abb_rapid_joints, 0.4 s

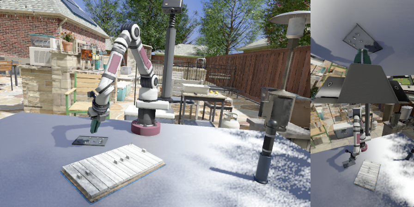R joints 25 37 116 -51 57 -55, 228 -226 67, -40 -30 -87, 68 -73 -6, 6. Camera 1064 57 396, -98 -1 -21, -3 100 7
MoveAbsJ [25.2,36.8,115.7,-51.3,56.9,-54.9], vmax, fine, tool0;
g_MoveTo 5.9;

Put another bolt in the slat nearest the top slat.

MoveAbsJ [28.4,30.3,118.3,-26.7,47.6,-74.4], vmax, fine, tool0;
g_MoveTo 0.0;
